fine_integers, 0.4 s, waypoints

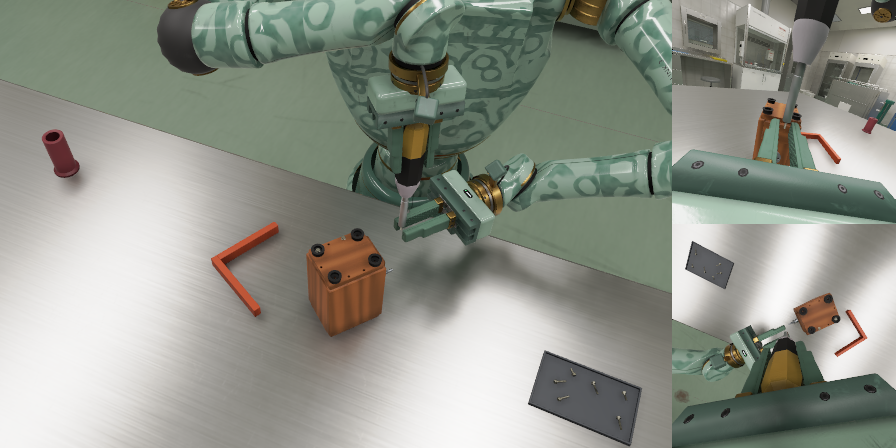R 440 -20 306, 12 5 -99, 38 -92 1, 33. L 433 -14 154, 57 -82 1, -82 -57 -1, 15. Base. Camera 1066 -32 933, -62 -9 -78, -14 99 0
43974,-1958,30627,-30549,-6058,-2042,3344,43271,-1447,15361,16369,-8584,16519,1462,0,0,0

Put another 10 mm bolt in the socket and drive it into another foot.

43901,-2376,31056,-30550,-6056,-2041,0,43251,-1451,15355,16359,-8581,16533,1062,-2,-17,0
